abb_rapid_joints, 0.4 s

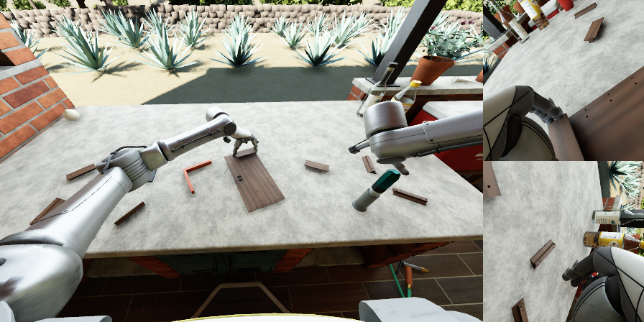R joints -53 136 30 128 60 -79 71, 484 -523 171, -40 -63 -67, 91 -35 -22, 104, tips 9 -10 133, 25 112 135, 6 113 135, -11 113 131. L joints 63 25 -57 80 72 -58 -11, 711 -46 23, 0 -1 -100, -35 94 -1, 92, tips 10 2 135, 26 -106 136, 7 -105 136, -11 -46 61. Torso joints 620. Base. Camera 136 -5 559, 69 -3 -72, -4 -100 0
T_ROB_R: MoveAbsJ [-53.4,135.8,30.5,127.7,60.1,-79.1,70.7], vmax, fine, tool0;
T_ROB_R: g_MoveTo 103.7;
T_ROB_R: Set_thumb [8.8,-9.9,133.1];
T_ROB_R: Set_index [24.9,112.3,134.9];
T_ROB_R: Set_middle [6.5,112.7,135.3];
T_ROB_R: Set_ring [-11.4,113.2,131.3];
T_ROB_L: MoveAbsJ [63.4,24.9,-57.5,80.1,72.2,-58.2,-10.8], vmax, fine, tool0;
T_ROB_L: g_MoveTo 91.6;
T_ROB_L: Set_thumb [9.8,2.2,135.1];
T_ROB_L: Set_index [25.9,-106.0,136.0];
T_ROB_L: Set_middle [6.7,-105.1,135.6];
T_ROB_L: Set_ring [-11.1,-46.0,60.6];
Set_torso [619.5];
Set_base [0.0,0.0,0.0];

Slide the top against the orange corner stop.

T_ROB_R: Set_index [24.9,112.2,134.9];
T_ROB_R: Set_middle [6.5,112.7,135.4];
T_ROB_R: Set_ring [-11.4,113.1,131.4];
T_ROB_L: MoveAbsJ [62.0,26.5,-57.6,84.6,70.6,-58.6,-8.3], vmax, fine, tool0;
T_ROB_L: g_MoveTo 77.0;
T_ROB_L: Set_thumb [8.9,-17.9,137.0];
T_ROB_L: Set_index [25.0,-96.0,137.6];
T_ROB_L: Set_middle [6.9,-95.4,135.5];
T_ROB_L: Set_ring [-11.0,-46.4,60.3];
Set_base [0.0,-0.2,0.0];
